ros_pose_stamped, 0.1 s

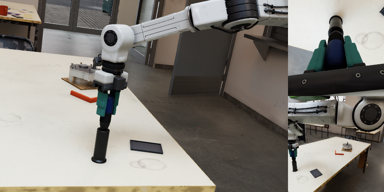R 951 2 165, 0 1 -100, -87 -50 0, 34. Base. Camera 1244 1118 553, -33 -91 -27, -94 29 17
pose: {position: {x: 0.9512, y: 0.0021, z: 0.1646}, orientation: {x: -0.866, y: 0.499, z: 0.002, w: 0.003}}
gripper: {position: 0.0340}
base: {forward: 0.0000, left: 0.0000, turn_left: 0.000}

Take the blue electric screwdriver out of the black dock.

pose: {position: {x: 0.9522, y: 0.0016, z: 0.1911}, orientation: {x: -0.867, y: 0.499, z: 0.001, w: 0.003}}
gripper: {position: 0.0000}
base: {forward: 0.0000, left: 0.0001, turn_left: 0.000}
